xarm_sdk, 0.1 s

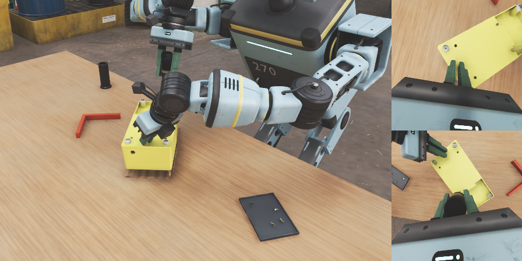R 507 -109 250, 34 11 -93, 31 -95 0, 32. L 648 -33 127, 1 -57 -82, -100 0 -1, 8. Base. Camera 1160 668 656, -61 -61 -51, -71 70 0
right.set_servo_cartesian([507.5, -108.9, 250.1, 180.0, -20.9, 18.2])
right.set_gripper_position(251)
left.set_servo_cartesian([648.2, -33.2, 126.6, -179.5, -34.7, -90.2])
left.set_gripper_position(60)
base.move(0.0, 0.0, 0.0)

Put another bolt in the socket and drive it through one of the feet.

right.set_servo_cartesian([509.0, -108.9, 248.6, 180.1, -20.5, 18.1])
right.set_gripper_position(2)
left.set_servo_cartesian([648.1, -33.2, 118.7, -180.2, -34.2, -89.8])
left.set_gripper_position(68)
base.move(0.0, 0.1, 0.0)
